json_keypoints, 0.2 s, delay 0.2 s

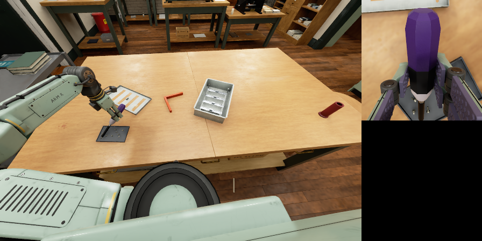R 671 277 826, 7 -6 -100, -66 -75 0, 30. Base. Head -8 54. Camera 229 -10 1326, 58 -8 -81, -14 -99 0
{"arm": {"points": [662.5, 285.0, 945.4, 687.8, 296.2, 826.0, 654.9, 258.4, 826.0]}, "base": [0.0, 0.0, 0.000], "head": [-0.138, 0.942]}

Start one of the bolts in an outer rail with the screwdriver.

{"arm": {"points": [649.0, 295.1, 944.9, 665.0, 293.9, 825.5, 651.7, 279.0, 825.6]}, "base": [-0.1, -0.1, 0.000]}
